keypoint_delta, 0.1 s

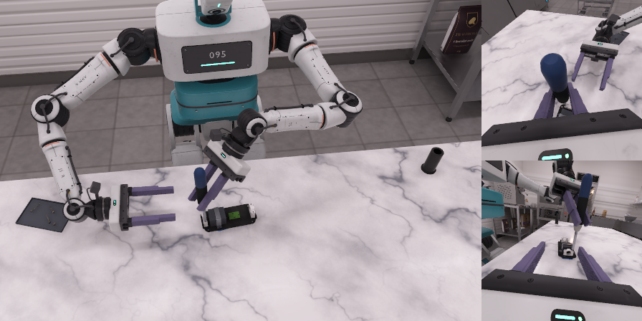R -198 983 689, 98 8 16, 15 1 -99, 85. L -111 916 648, -55 71 -44, -62 0 78, 31. Base. Camera 1821, 0 76 66, 100 0 0

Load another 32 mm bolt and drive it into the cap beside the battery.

R477490502505519459491526538 L500506500519499476481499524 B500500500
